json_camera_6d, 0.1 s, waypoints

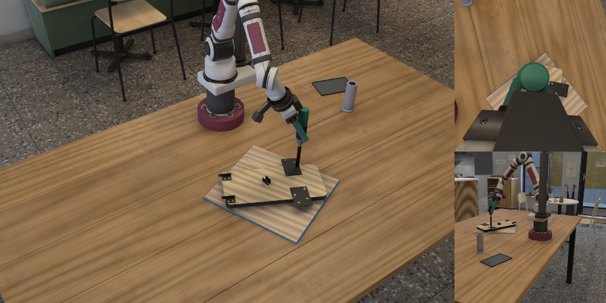R 222 -53 1407, 48 58 66, 24 63 -74, 30. Camera 1045, 0 -76 -65
{"arm": {"position": [0.222, -0.053, 1.407], "rotation": [0.843, -0.512, -0.166, 0.239, 0.632, -0.737], "gripper": 0.030}}

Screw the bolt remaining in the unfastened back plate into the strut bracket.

{"arm": {"position": [0.222, -0.059, 1.401], "rotation": [0.849, -0.503, -0.164, 0.234, 0.635, -0.736], "gripper": 0.000}}
